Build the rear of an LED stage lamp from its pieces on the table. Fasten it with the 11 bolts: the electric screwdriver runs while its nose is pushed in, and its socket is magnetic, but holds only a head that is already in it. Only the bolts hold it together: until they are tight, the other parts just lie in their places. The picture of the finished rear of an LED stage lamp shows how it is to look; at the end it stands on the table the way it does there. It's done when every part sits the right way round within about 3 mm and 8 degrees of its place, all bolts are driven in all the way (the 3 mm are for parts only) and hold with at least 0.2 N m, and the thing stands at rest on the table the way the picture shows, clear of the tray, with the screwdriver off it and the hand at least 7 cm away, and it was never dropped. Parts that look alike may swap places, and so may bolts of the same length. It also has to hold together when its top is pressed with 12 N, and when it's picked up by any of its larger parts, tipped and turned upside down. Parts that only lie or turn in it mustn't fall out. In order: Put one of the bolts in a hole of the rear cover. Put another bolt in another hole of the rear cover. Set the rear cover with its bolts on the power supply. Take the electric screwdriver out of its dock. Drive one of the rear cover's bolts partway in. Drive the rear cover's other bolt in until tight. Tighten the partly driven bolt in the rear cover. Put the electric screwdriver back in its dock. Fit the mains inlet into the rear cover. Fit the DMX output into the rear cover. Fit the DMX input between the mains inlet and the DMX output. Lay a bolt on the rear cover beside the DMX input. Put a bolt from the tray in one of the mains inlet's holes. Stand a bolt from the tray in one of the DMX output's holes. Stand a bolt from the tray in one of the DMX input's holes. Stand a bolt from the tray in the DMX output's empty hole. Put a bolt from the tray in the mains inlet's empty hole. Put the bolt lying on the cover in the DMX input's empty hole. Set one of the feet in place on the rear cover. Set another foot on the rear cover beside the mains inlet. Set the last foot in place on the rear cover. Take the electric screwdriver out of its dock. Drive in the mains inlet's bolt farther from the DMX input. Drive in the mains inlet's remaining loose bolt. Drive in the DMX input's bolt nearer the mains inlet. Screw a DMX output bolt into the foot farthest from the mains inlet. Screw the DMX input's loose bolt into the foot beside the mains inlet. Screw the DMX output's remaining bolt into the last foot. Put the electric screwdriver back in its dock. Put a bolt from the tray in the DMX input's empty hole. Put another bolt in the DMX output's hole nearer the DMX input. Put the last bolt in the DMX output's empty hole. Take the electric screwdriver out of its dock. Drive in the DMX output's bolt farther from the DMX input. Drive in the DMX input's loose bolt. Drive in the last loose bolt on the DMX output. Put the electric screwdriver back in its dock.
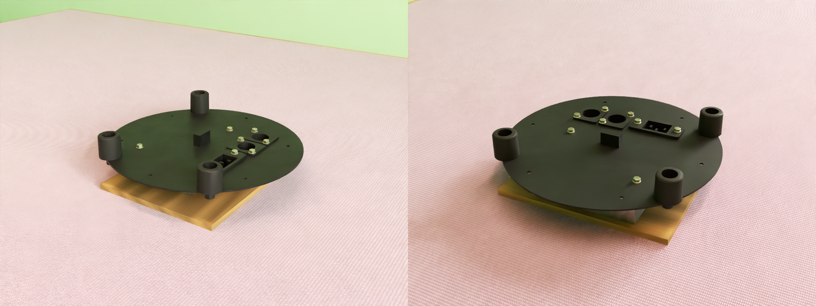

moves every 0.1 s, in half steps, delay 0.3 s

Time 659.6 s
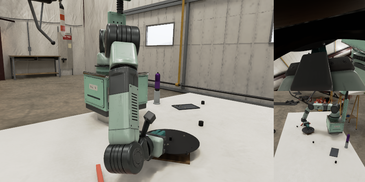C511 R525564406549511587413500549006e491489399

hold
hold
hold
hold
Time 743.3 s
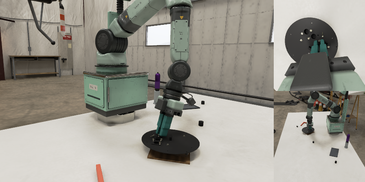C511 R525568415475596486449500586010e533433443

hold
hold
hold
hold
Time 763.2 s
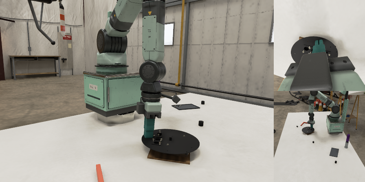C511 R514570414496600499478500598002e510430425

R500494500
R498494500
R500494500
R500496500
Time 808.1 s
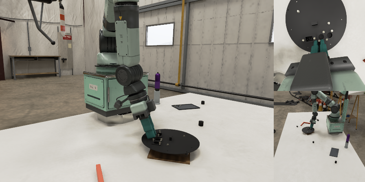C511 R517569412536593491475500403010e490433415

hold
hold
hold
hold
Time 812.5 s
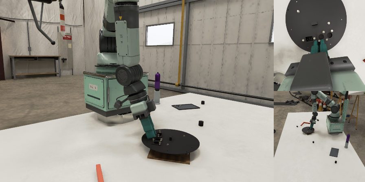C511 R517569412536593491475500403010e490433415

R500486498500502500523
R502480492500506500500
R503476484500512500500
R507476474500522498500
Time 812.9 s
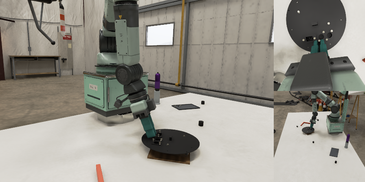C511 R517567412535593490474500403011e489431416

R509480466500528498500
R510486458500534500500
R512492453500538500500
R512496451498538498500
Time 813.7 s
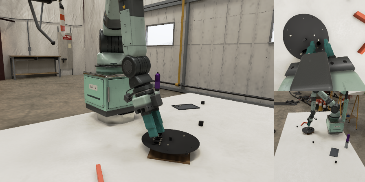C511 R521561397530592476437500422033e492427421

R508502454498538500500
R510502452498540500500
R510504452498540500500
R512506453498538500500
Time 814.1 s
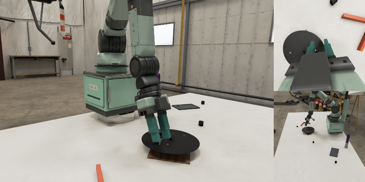C511 R523561386522592468418500443033e500428422

R512506453498538500500
R510508452498538500500
R510510452498538500500
R510510452498538500500
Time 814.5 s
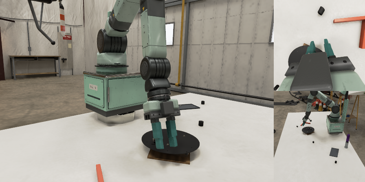C511 R526562376512592462405500470033e510432424

R510510454498538500500
R510512452498538500500
R512514451498538500500
R510516454498538500500
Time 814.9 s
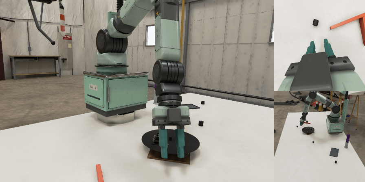C511 R528565366501591459400500498033e522439427

R510520458498536500500
R508520464498528500500
R507518472498520500500
R503516482498512500500
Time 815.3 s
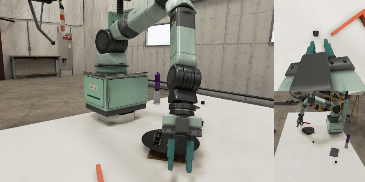C511 R530568356489591460403500526033e535451430

R502512492500506500500
R500506496
hold
hold
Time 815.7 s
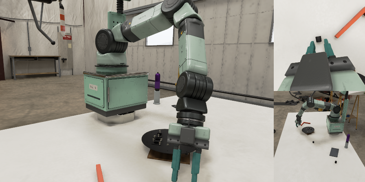C511 R531571352485591461407500536033e539459431

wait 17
R500502500
R500506498
R502512496500500502500
R502518494498502502500
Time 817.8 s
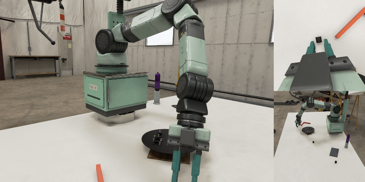C511 R531572351485591461407500536033e539460431

R500518494
R498518496
R500512496
R500510498
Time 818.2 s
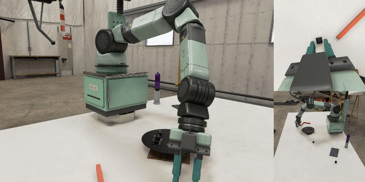C511 R531575350484590460407499537033e540464430

hold
hold
hold
hold
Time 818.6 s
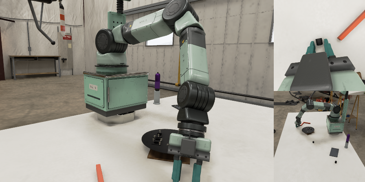C511 R531577350484590460407499537033e540465429

hold
hold
R500500500500500500467
hold
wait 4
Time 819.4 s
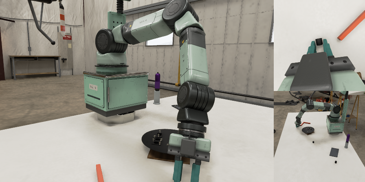C511 R531577350484590460407499537021e540465429

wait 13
R500496500
R500492500
R502484506504500498500
R505476516510498498500
R507470528516498493500
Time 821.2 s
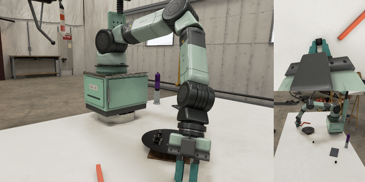C511 R531576350484590461407500537021e540465430

R512468542524500491500
R514468551530498489500
R517472559535496486500
R517476561537498486500
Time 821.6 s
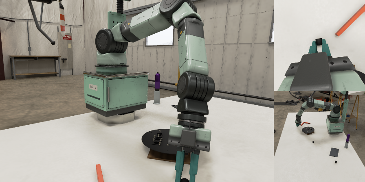C511 R533570357489596473407500536021e536456429

R517480563537498486500
R517482563537498486500
R517482561537498486500
R517484561538496488500
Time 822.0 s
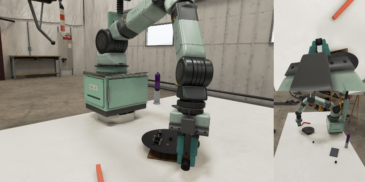C511 R536565369498600496406500534021e528447426

R517486561538496488500
R517488563537498486500
R517488561537498486500
R517490563538498488500
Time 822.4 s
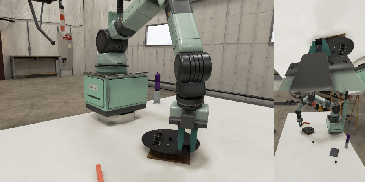C511 R540562382507597523405499531021e522445423

R517492561538498488500
R517494561538496488500
R517496561536496488500
R519498561536498488500
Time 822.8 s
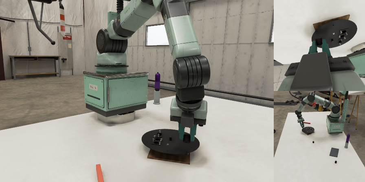C511 R544559397516584552404499530021e518448418

R517500561538498488500
R517500561538498490500
R517502563538498490500
R515508559536498490500
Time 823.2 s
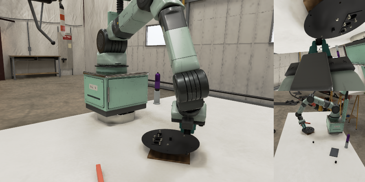C511 R547559409520569570404500528021e516454414

R512514552530498491500
R510516536522498493500
R505518524516498495500
R503516514
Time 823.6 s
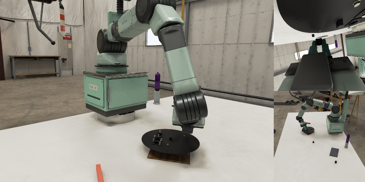C511 R550561421523547585403500526021e516464411

R502512506
R500506500500500500500
hold
hold
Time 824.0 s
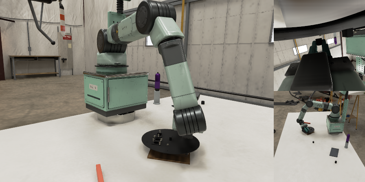C511 R551564425523541588403500525021e516470410

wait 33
R500502502
R502504504
R502506504
R500506502
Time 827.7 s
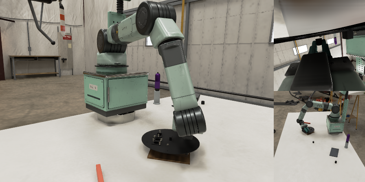C511 R551564425523541588403500525021e516470410

R500504500
R500504500
R500504500
R500506500
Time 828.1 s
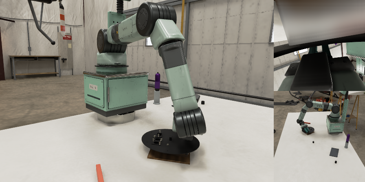C511 R551565425523541588403500525021e516471410

R500506500
R500506500
R500500500
hold
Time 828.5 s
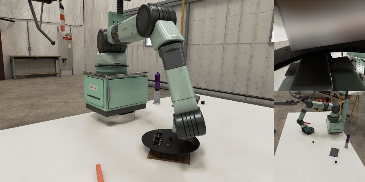C511 R551566425523540589403500525021e517472409

hold
hold
hold
hold
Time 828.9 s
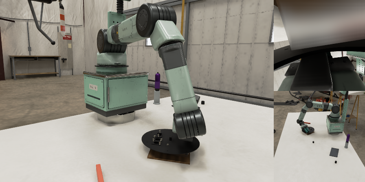C511 R551566425523541588403500525021e517472409

R500500500500500500515
R500500500500500500507
hold
hold
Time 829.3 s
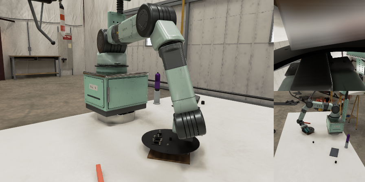C511 R551566425523541588403500525021e517472409

hold
hold
hold
hold
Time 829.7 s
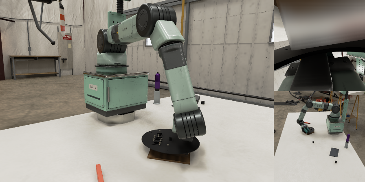C511 R551566425523541588403500525028e517472409

hold
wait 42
R500494500
R502486502498500500536
R506478510494496502500
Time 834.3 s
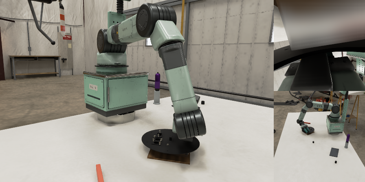C511 R551566425523541588403500525028e517472409

R511474518488494503500
R517476525480490505500
R523480531474486505500
R528486539468486505500
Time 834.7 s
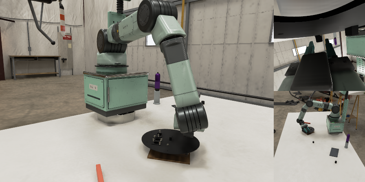C511 R553562427520545587403500523055e518465412

R530490541466484505500
R532492543466484505500
R530496541466484503500
R530498543464484502500
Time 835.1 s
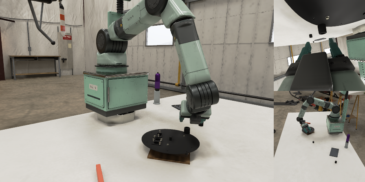C511 R558558435509564576401500512064e527451423

R532498543464484502500
R532500543464482500500
R530502543466484499500
R530504543466484497500
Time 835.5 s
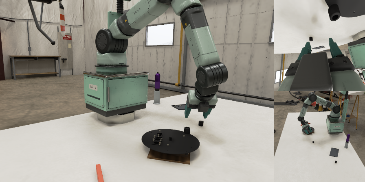C511 R565558444500582558400500500064e534439438

R530506543466484497500
R532508543466484495500
R532510541466484495500
R530514543466484493500
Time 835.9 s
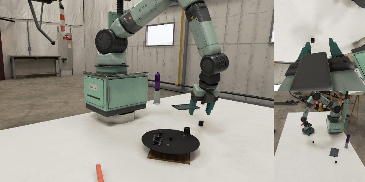C511 R573559455495595532401500486064e541433455

R528516541468484493500
R521518531474488493500
R517520525480490495500
R511518516488494497500
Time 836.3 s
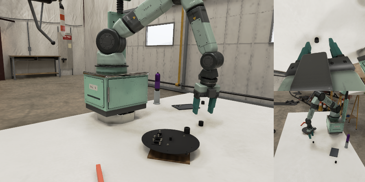C511 R579562463498600508403500475064e546431474

R504514508494498498500
hold
R500502500
hold
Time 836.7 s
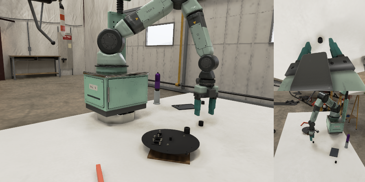C511 R581565466500600500404500472064e549433483

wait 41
R500500502498498500500
R498502502494494498470
R496502506486488495500
R496504508482484493500
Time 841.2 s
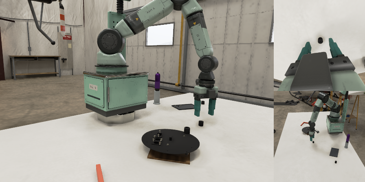C511 R581565466500600499404500471064e549433484

R496506510478482491500
R494508510473478489500
R492508510471476487500
R492508510473478485500
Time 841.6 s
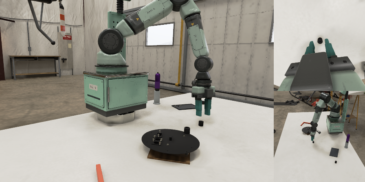C511 R580566468506599487408500461034e549433493

R493510512473478485500
R494512510475478485500
R496514508481482487500
R498514504488486491500
